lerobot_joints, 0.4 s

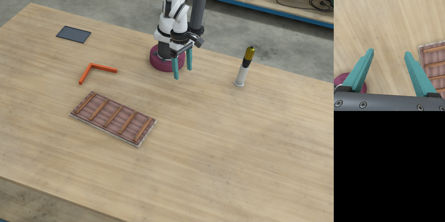R joints -18 1 125 -1 56 112, 277 135 967, 4 20 -98, 89 -45 -5, 62. Camera 1196 291 1781, -65 -14 -75, -31 95 9
{"j1.pos": -18.0, "j2.pos": 1.5, "j3.pos": 125.4, "j4.pos": -1.1, "j5.pos": 55.8, "j6.pos": 111.7, "grip.pos": 77}

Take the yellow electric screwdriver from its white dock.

{"j1.pos": -41.3, "j2.pos": 8.3, "j3.pos": 115.8, "j4.pos": -13.4, "j5.pos": 65.3, "j6.pos": 128.2, "grip.pos": 77}
